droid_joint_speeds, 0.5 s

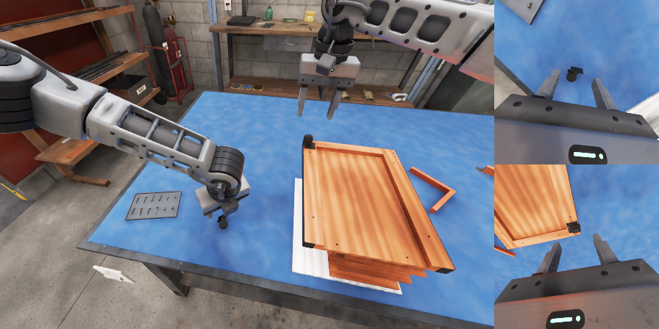R joints 100 27 -91 67 -83 97 52, 550 -167 1034, 0 0 -100, 19 98 0, 60. L joints 98 15 -123 108 -106 67 127, 405 65 837, 23 13 -96, 49 -87 0, 61. Torso joints 405. Base. Head 0 45. Camera 121 0 1280, 71 0 -71, 0 -100 0

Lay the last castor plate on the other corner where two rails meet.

[0.00, 0.00, 0.00, 0.00, 0.00, 0.00, 0.00, 0.45, -0.11, -0.02, -0.05, -0.13, -0.08, -0.06, -0.02, 0.61, 0.000, 0.000, 0.000, 0.000, 0.00, 0.00]
